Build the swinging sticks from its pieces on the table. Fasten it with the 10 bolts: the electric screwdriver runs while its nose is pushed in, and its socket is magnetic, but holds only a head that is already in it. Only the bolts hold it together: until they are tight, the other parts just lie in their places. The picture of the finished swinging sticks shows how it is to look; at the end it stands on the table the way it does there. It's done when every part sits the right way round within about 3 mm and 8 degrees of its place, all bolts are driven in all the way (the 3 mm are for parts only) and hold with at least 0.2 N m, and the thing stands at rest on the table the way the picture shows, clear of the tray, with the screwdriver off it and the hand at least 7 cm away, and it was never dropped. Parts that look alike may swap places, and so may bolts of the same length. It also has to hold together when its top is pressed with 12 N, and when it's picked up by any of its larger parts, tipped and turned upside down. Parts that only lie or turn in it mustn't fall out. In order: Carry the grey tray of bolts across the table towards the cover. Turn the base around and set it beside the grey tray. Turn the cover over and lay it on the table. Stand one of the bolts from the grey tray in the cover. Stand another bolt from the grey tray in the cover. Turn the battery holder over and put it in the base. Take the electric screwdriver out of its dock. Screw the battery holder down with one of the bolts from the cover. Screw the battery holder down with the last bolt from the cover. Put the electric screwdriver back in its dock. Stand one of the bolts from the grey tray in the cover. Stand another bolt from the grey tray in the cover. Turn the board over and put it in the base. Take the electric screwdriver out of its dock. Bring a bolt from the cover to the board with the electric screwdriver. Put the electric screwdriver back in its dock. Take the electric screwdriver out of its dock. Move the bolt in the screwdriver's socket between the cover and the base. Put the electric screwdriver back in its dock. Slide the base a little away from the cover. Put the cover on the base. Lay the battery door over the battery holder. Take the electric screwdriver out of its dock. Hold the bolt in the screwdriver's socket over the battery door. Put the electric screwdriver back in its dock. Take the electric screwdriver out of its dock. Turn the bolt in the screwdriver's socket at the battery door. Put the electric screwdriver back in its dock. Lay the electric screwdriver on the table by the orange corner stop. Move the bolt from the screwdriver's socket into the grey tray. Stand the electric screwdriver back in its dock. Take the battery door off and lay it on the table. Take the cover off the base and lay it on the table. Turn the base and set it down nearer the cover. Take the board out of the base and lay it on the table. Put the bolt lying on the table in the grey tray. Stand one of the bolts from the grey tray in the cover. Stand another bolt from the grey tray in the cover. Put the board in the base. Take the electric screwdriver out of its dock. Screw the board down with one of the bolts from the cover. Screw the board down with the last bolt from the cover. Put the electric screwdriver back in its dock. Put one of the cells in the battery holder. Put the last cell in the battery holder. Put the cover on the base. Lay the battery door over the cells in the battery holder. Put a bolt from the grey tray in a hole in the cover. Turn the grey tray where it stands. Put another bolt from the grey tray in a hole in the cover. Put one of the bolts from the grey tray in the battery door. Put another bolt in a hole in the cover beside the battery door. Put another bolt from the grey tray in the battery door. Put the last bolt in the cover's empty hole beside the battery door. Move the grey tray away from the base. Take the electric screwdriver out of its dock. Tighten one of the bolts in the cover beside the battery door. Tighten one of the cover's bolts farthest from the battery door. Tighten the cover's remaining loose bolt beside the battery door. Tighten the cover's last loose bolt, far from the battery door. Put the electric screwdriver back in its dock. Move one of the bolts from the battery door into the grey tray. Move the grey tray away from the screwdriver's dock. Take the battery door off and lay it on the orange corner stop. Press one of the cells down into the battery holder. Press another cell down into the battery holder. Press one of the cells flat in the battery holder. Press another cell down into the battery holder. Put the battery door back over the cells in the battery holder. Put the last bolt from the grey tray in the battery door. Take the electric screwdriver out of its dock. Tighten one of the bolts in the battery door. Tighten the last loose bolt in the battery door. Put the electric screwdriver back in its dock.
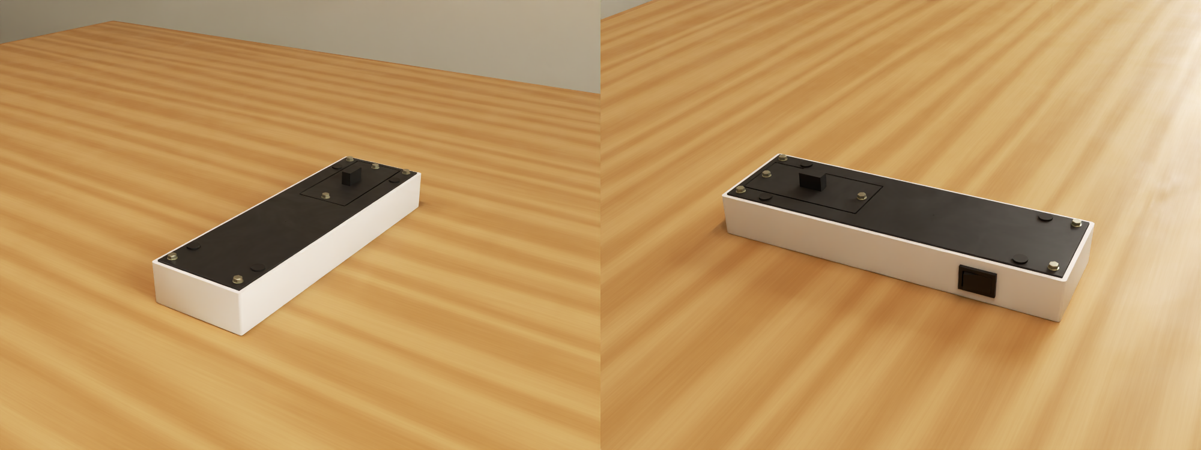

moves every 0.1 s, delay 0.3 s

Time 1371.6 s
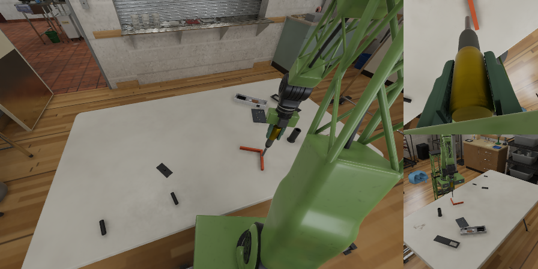C548 R580634366496599484598500479034e566471318 E502548

hold
hold
hold
hold
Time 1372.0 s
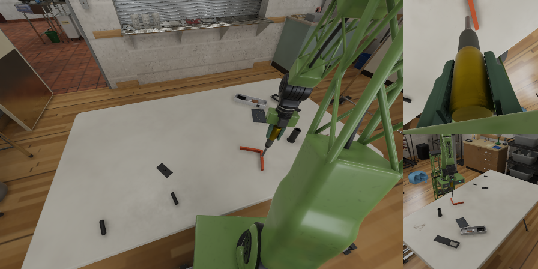C548 R580634366497599484598500479034e566471318 E502548

hold
hold
hold
hold
hold
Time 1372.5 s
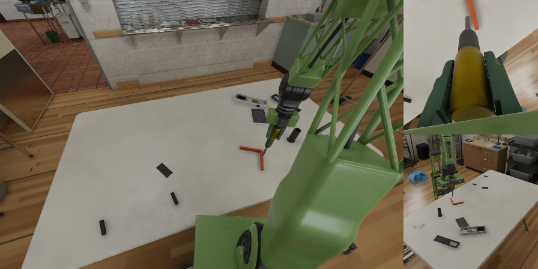C548 R580634366497599484598500479034e566471318 E502548

hold
hold
hold
hold
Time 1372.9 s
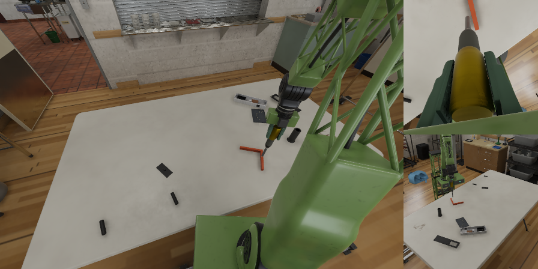C548 R580634366496599484598500479034e566471318 E502548

hold
hold
hold
hold
hold
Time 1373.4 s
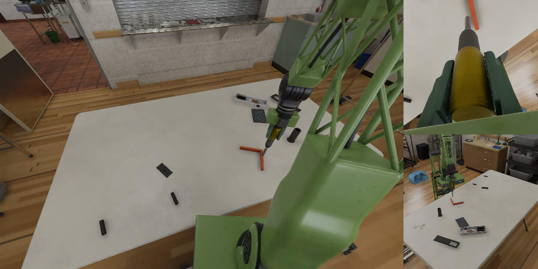C548 R580634366497599484598500479034e566471318 E502548

hold
hold
hold
hold
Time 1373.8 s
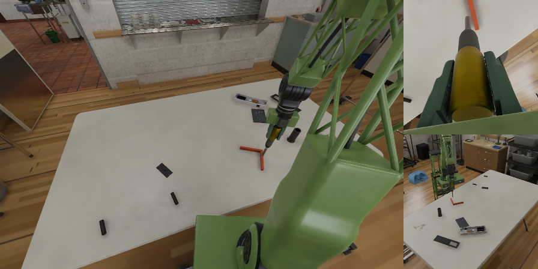C548 R580634366497599484598500479034e566471318 E502548

hold
hold
hold
hold
hold
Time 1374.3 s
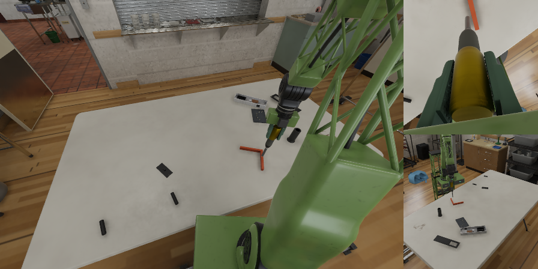C548 R580634366497599484598500479034e566471318 E502548

hold
hold
R500502500
R501511499500499500500
R501520499
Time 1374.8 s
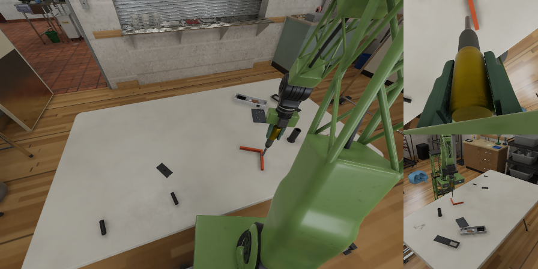C548 R580634366497599484598500479034e566471318 E502548

R501520499500499500500
R501514500
R501509499
R501506499
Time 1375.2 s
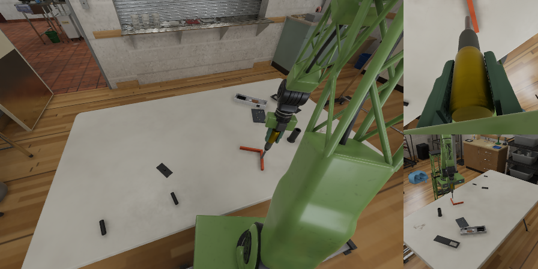C548 R580641366497599484598500480034e567473323 E502548

R501503499
hold
hold
hold
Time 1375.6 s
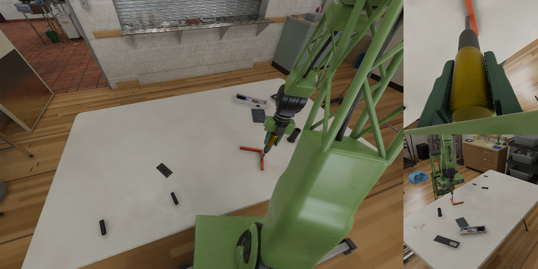C548 R581645365497599484598500480034e569476329 E502548

hold
hold
hold
hold
hold
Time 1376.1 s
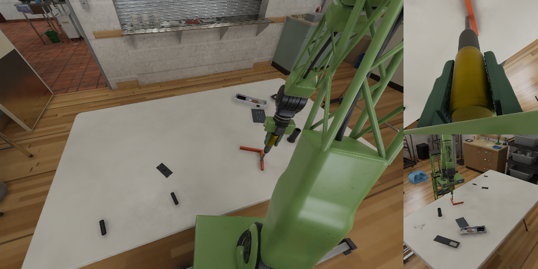C548 R581645365497599484598500480034e569476329 E502548

R501499499
R502500499
R503500500
R503499500501499500500
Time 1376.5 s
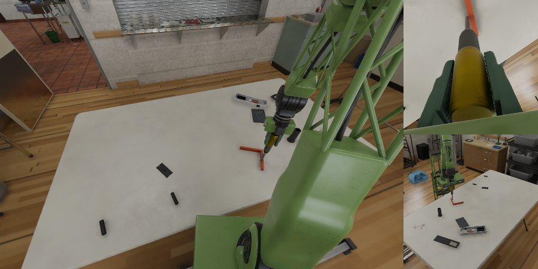C548 R581645365497599484598500480034e569476329 E502548

R502499500
R501499500500500500500
R502499500
hold
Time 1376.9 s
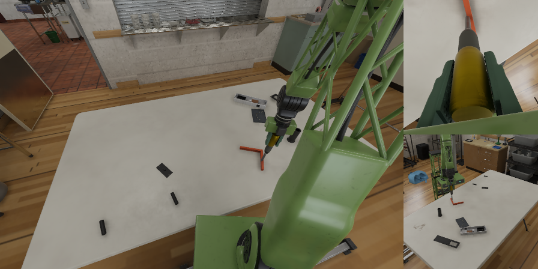C548 R582645365497599485598500481034e570476329 E502548

R502499500
R502500500
hold
hold
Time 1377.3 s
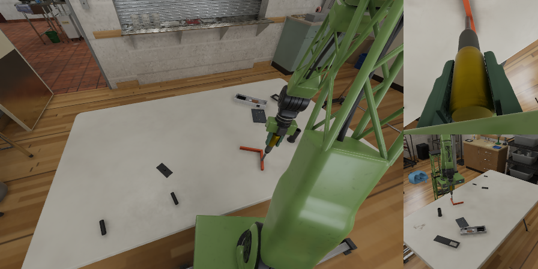C548 R582645365496599485598501481034e570476329 E502548

hold
hold
hold
hold
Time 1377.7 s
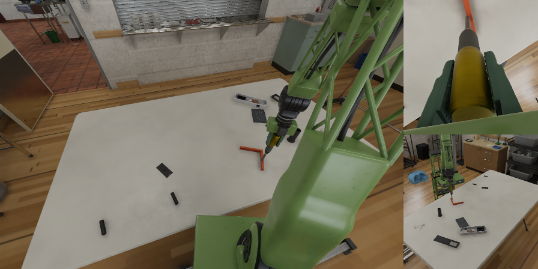C548 R582645365495599485598502481034e571476329 E502548

hold
hold
hold
hold
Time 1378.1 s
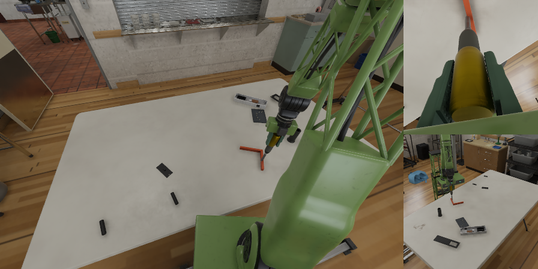C548 R582645365495599485598502481034e571476329 E502548

hold
hold
hold
hold
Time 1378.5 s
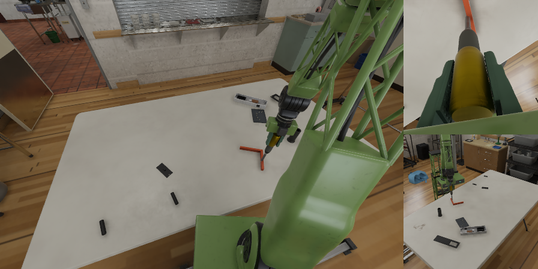C548 R582645365495599485598502481034e571476329 E502548

hold
hold
hold
hold
hold
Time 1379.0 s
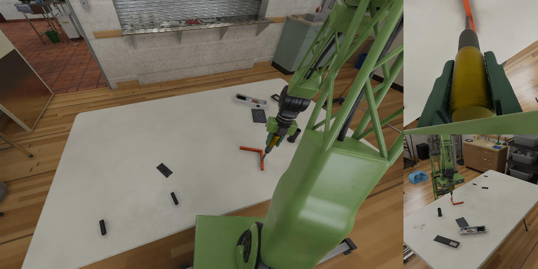C548 R582645365495599485598502481034e571476329 E502548

hold
hold
hold
hold
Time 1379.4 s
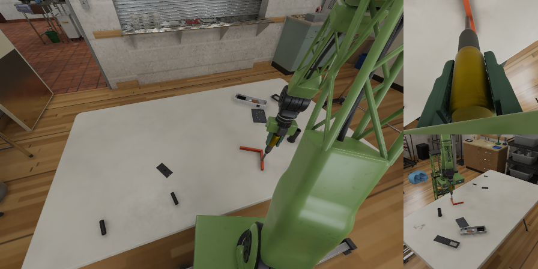C548 R582645365495599485598502481034e571476329 E502548

hold
hold
hold
hold
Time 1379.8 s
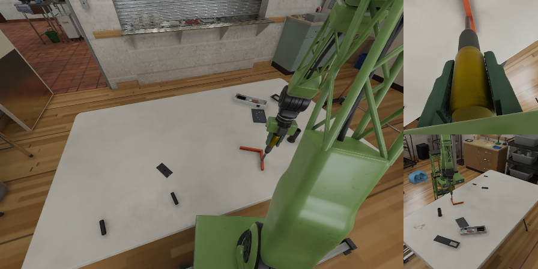C548 R582645365495599485598502481034e571476329 E502548

hold
hold
hold
hold
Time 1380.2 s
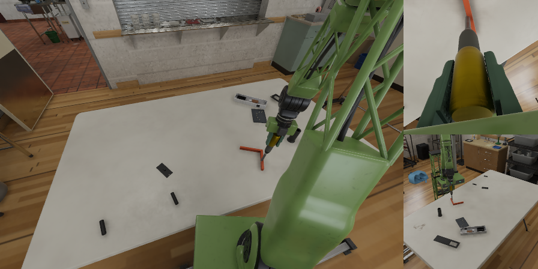C548 R582645365495599485598502481034e571476329 E502548

hold
hold
hold
hold
hold
